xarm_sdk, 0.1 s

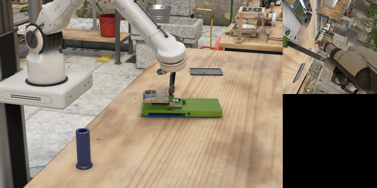R 618 57 942, 44 86 -25, -89 46 4, 0, tips 93 135 113, 31 49 92, 8 49 79, -17 49 74, -40 56 85. Base. Camera 948 -1615 1415, -27 90 -34, 96 29 0
arm.set_servo_cartesian([618.0, 57.3, 941.7, 171.2, 75.2, -126.1])
arm.set_gripper_position(0)
arm.move_thumb(93.1, 135.0, 112.8)
arm.move_index(30.7, 49.1, 91.8)
arm.move_middle(7.9, 49.5, 78.5)
arm.move_ring(-16.8, 48.8, 73.8)
arm.move_little(-40.2, 55.6, 84.8)
base.move(0.0, 0.0, 0.0)

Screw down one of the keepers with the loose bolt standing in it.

arm.set_servo_cartesian([618.4, 57.9, 938.8, 170.3, 75.2, -127.3])
arm.move_thumb(91.0, 135.9, 112.9)
arm.move_index(30.7, 50.9, 89.1)
arm.move_middle(7.6, 52.7, 78.5)
arm.move_ring(-17.3, 50.3, 72.1)
arm.move_little(-40.3, 56.4, 84.0)
base.move(0.1, 0.1, 0.0)
